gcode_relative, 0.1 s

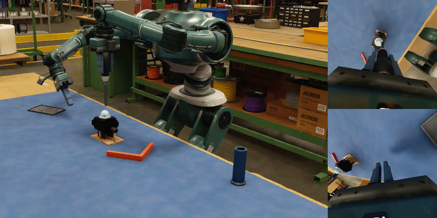R 454 -237 835, -11 51 -86, -22 -85 -47, 9. L 439 42 1032, -1 -1 -100, -98 -18 1, 34. Base. Camera 1268 1432 1377, -60 -74 -30, -78 62 2

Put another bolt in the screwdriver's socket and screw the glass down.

T1 G91 G1 X0.1 Y-18.0 Z-1.8 A-5.2 B2.4 C-9.3 S9.4
T2 G91 G1 X0.0 Y0.0 Z0.0 A0.0 B0.0 C0.0 S0.2
